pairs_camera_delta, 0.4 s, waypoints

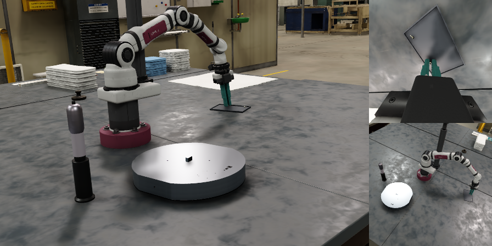R 185 -86 1823, 19 93 32, -90 29 -33, 6. Camera 435, -5 -96 -27

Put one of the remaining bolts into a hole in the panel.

position x=+0 y=-1 z=+0 grip=+15
